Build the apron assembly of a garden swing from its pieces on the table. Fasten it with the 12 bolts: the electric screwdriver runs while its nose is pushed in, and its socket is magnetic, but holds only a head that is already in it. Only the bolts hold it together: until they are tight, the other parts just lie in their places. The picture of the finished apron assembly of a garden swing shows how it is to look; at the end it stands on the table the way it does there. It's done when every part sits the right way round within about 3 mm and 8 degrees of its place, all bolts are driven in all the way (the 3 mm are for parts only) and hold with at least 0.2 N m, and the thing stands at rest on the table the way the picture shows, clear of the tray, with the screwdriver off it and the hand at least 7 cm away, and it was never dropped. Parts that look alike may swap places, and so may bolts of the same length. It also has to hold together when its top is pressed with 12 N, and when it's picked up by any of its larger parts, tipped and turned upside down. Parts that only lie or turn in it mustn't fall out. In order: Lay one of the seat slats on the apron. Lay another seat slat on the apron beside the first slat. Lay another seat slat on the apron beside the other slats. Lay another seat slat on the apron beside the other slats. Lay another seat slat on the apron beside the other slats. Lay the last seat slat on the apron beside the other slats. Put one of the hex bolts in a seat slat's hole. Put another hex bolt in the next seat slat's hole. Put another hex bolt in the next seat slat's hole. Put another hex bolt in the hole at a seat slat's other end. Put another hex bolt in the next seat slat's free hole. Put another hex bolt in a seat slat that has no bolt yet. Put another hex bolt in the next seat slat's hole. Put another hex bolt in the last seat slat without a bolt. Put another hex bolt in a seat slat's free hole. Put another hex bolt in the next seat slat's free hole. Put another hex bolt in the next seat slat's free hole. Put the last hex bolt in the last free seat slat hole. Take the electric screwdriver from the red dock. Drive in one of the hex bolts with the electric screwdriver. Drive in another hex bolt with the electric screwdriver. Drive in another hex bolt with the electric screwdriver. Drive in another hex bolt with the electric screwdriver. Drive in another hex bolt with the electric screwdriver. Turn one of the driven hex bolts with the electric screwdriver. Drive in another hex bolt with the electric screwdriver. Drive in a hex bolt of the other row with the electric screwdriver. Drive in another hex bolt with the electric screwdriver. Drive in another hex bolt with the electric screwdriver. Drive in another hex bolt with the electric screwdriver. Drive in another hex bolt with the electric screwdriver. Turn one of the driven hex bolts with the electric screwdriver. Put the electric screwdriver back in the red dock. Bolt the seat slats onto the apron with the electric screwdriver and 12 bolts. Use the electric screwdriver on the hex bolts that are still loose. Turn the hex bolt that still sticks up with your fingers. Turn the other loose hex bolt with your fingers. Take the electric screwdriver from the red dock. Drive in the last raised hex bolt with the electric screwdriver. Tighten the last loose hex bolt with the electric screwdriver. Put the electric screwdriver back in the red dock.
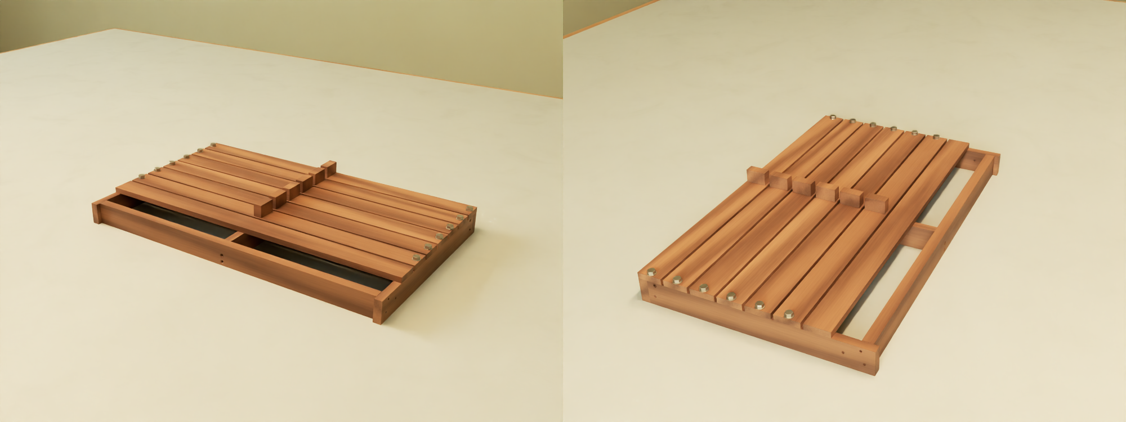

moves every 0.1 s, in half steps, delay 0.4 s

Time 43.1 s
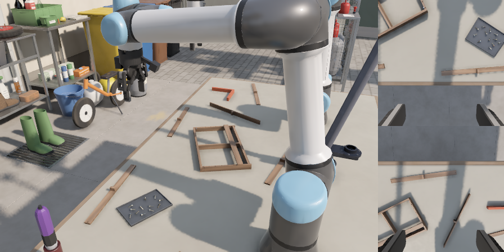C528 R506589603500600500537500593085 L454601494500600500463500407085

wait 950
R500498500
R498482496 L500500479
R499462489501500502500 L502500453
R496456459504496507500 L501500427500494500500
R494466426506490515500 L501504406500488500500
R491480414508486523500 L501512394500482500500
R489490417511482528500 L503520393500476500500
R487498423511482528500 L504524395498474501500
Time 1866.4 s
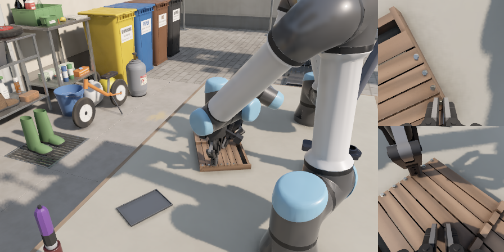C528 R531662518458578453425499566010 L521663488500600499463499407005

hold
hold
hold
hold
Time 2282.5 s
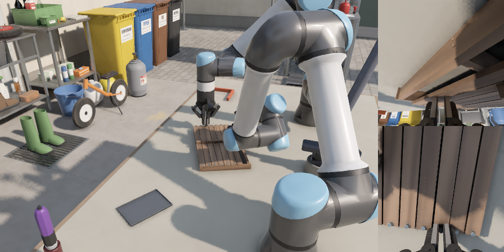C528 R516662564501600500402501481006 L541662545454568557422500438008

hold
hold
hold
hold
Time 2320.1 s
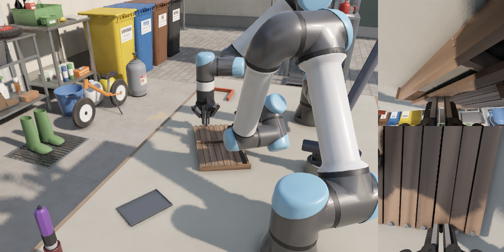C528 R516662564502600500402502481005 L541662545454568557422500438008

hold
hold
hold
hold
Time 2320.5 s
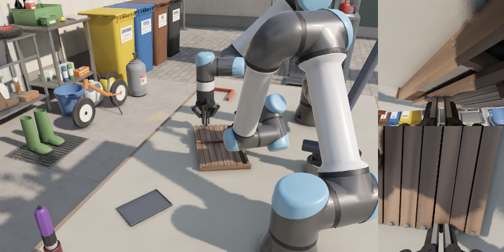C528 R516662564502600500402502481005 L541662545454568557422500438008

hold
hold
hold
hold
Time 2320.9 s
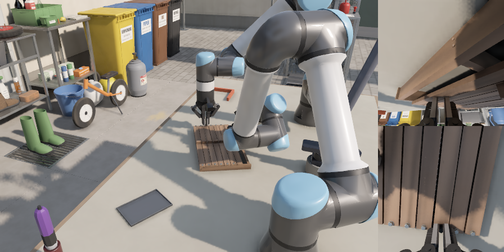C528 R516662564502600500402502481005 L541662545454568557422500438008

hold
hold
hold
hold
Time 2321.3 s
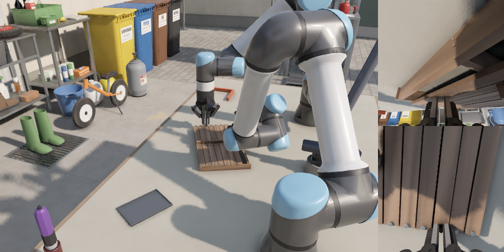C528 R516662564502600500402502481005 L541662545454568557422500438008

hold
hold
hold
hold
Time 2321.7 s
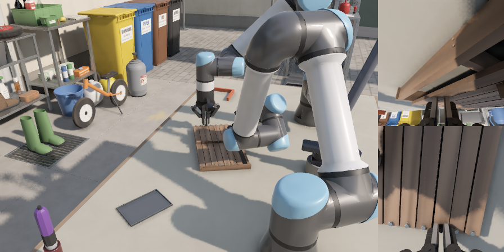C528 R516662564502600500402502481005 L541662545454568557422500438008

hold
hold
hold
hold
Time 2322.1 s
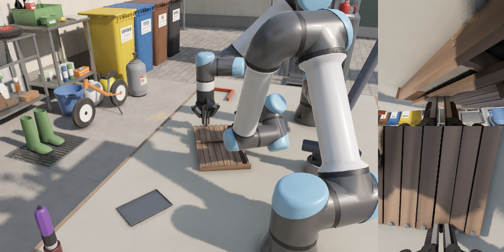C528 R516662564502600500402502481005 L541662545454568557422500438008

hold
hold
hold
hold
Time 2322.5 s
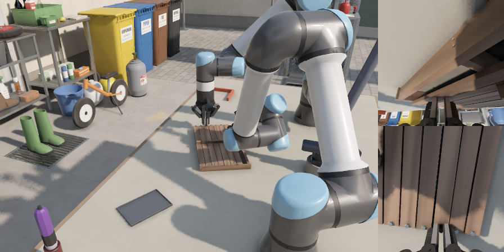C528 R516662564502600500402502481005 L541662545454568557422500438008

hold
hold
hold
hold
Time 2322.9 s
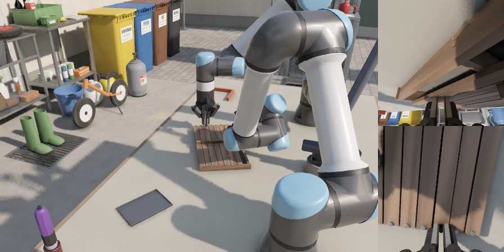C528 R516662564502600500402502481005 L541662545454568557422500438008

hold
hold
hold
hold
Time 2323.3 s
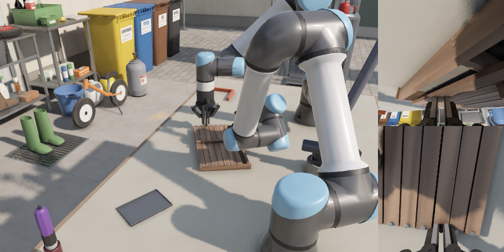C528 R516662564502600500402502481005 L541662545454568557422500438008

hold
hold
hold
hold
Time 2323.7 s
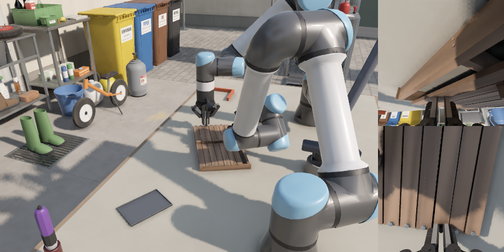C528 R516662564502600500402502481005 L541662545454568557422500438008

hold
R497504499
hold
R500504500
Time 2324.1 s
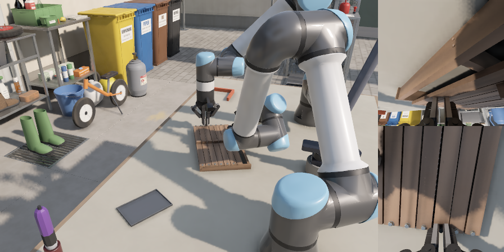C528 R516662564502600500402502481005 L541662545454568557422500438008

hold
hold
hold
hold
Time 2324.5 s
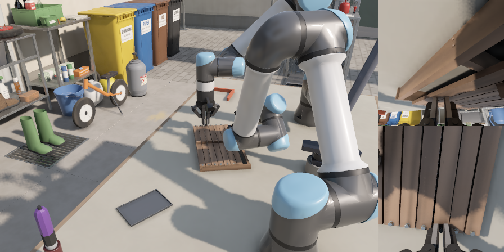C528 R516662564501600500402501481005 L541662545454568557422500438008

hold
hold
hold
hold
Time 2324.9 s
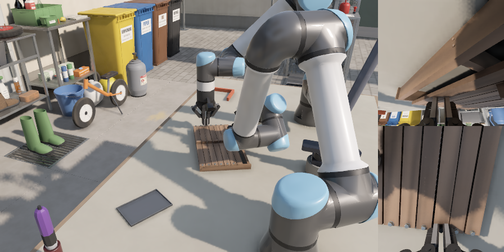C528 R516662564501600500402501481005 L541662545454568557422500437008

hold
hold
hold
hold
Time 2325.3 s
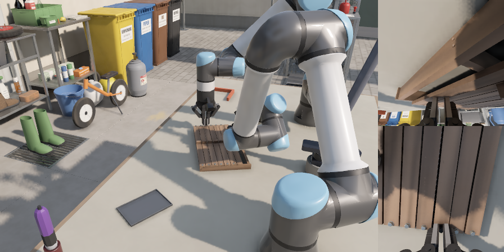C528 R516662564501600500402501481005 L541662545454568557422500437008

hold
hold
hold
hold
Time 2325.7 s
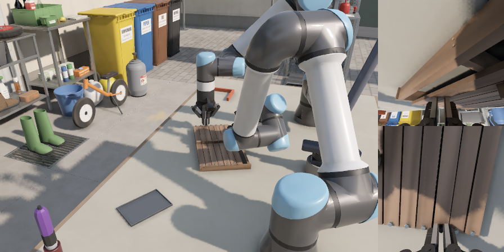C528 R516662564501600500402501481005 L541662545454568557422500437008

hold
hold
hold
hold
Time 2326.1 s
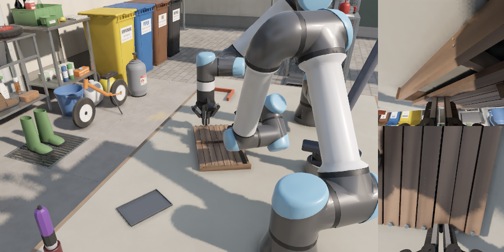C528 R516662564501600500402501481005 L541662545454568557422500437008

hold
hold
hold
hold
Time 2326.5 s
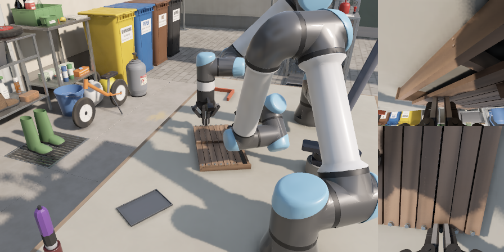C528 R516662564501600500402501481005 L541662545454568557422500437008

hold
hold
hold
hold
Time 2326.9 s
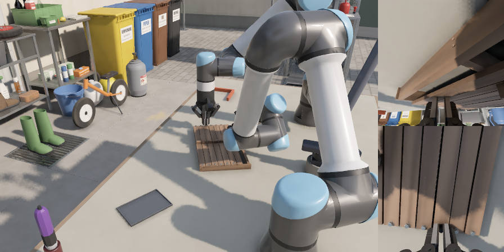C528 R516662564501600500402501481005 L541662545454568557422500437008

hold
hold
hold
hold
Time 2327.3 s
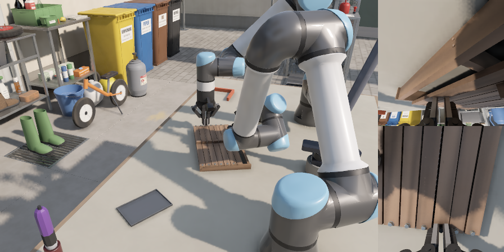C528 R516662564501600500402501481005 L541662545454568557422500437008

hold
hold
hold
hold
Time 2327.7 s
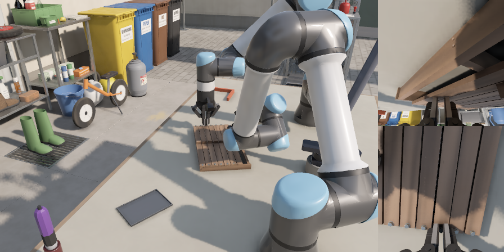C528 R516662564501600500402501481005 L541662545454568557422500437008

hold
hold
hold
hold
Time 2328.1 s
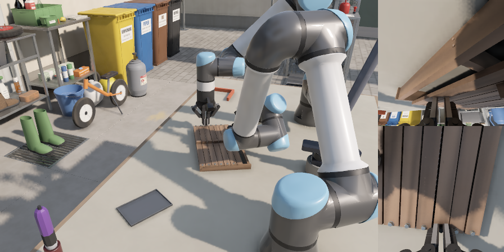C528 R516662564501600500402501481005 L541662545454568557422500437008

hold
hold
hold
hold
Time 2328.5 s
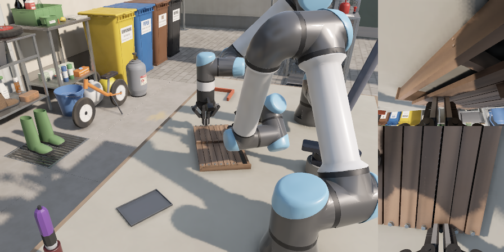C528 R516662564501600500402501481005 L541662545454568557422500437008

hold
hold
hold
hold
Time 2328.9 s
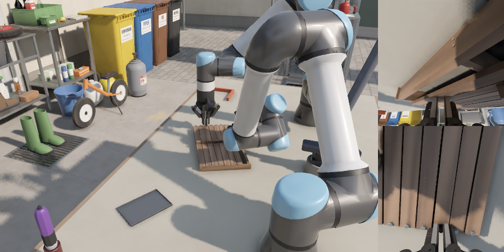C528 R516662564501600500402501481005 L541662545454568557422500437008

hold
hold
hold
hold
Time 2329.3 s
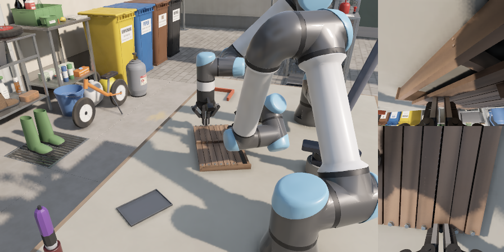C528 R516662564501600500402501481005 L541662545454568557422500437008

hold
hold
hold
hold
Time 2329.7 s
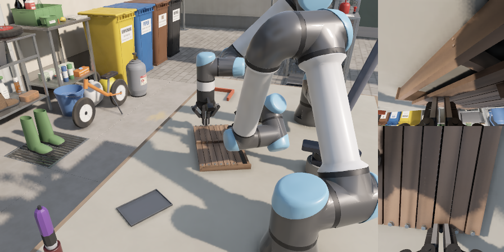C528 R516662564501600500402501481005 L541662545454568557422500437008

hold
hold
hold
hold
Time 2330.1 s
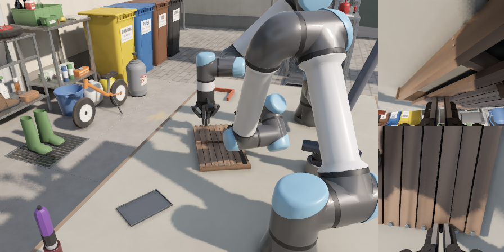C528 R516662564501600500402501481005 L541662545454568557422500437008

hold
hold
hold
hold
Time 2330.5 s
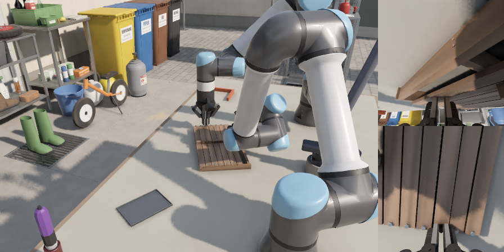C528 R516662564501600500402501481005 L541662545454568557422500437008

hold
hold
hold
hold
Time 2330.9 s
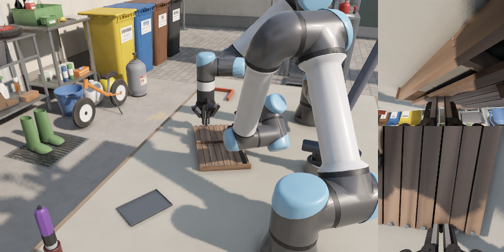C528 R516662564501600500402501481005 L541662545454568557422500437008

hold
hold
hold
hold
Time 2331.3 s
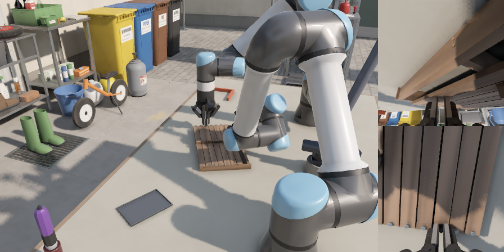C528 R516662564501600500402501481005 L541662545454568557422500437008

hold
hold
hold
hold
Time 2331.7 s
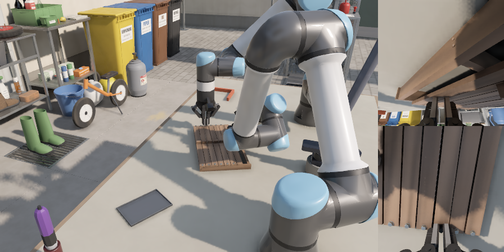C528 R516662564501600500402501481005 L541662545454568557422500437008

hold
hold
hold
hold
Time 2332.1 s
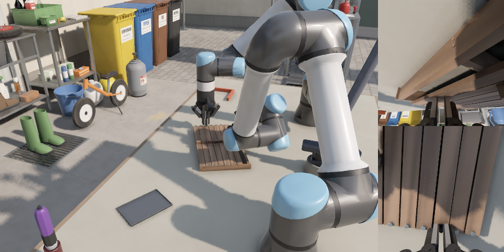C528 R516662564501600500402501481005 L541662545454568557422500437008

hold
hold
hold
hold
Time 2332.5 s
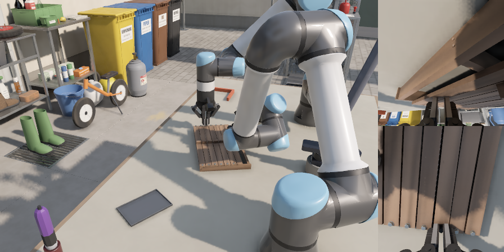C528 R516662564501600500402501481005 L541662545454568557422500437008

hold
hold
hold
hold
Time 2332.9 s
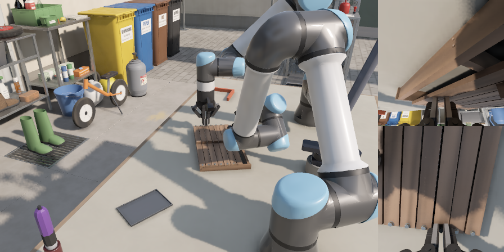C528 R516662564501600500402501481005 L541662545454568557422500437008

hold
hold
hold
hold
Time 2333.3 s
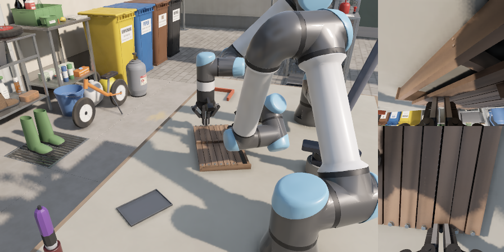C528 R516662564501600500402501481005 L541662545454568557422500437008

R503504501
hold
R505504502
hold
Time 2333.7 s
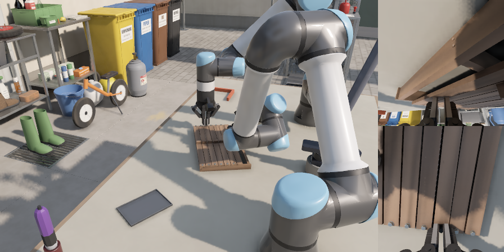C528 R516662564501600500402501481005 L541662545454568557422500437008

hold
hold
hold
hold
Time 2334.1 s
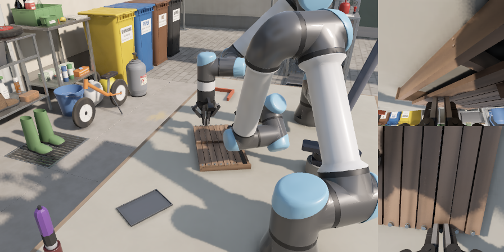C528 R516662564500600500402500481005 L541662545454568557422500437008

hold
hold
hold
hold
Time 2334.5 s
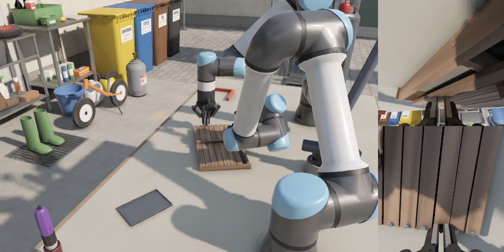C528 R516662564500600500402500481005 L541662545454568557422500437008

hold
hold
hold
hold
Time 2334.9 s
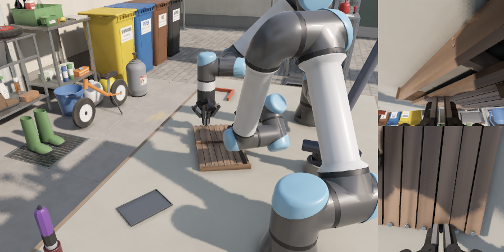C528 R516662564500600500402500481005 L541662545454568557422500437008

hold
hold
hold
hold
